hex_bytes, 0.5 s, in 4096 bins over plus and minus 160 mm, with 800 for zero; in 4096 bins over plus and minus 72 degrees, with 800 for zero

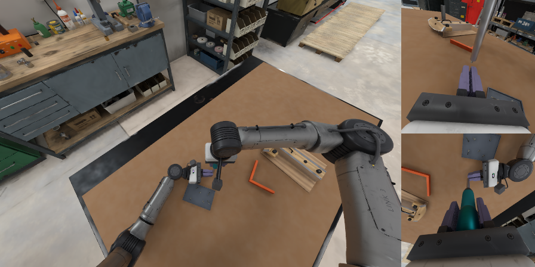R 62 482 162, -1 100 0, -100 -1 -1, 35. L 48 689 165, 99 13 0, 0 0 -100, 3. Base. Head 0 60. Camera 763, 0 87 50, 100 0 0

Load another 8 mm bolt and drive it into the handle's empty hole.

80283285F800800800FFF800800800800800800E88800800800800800
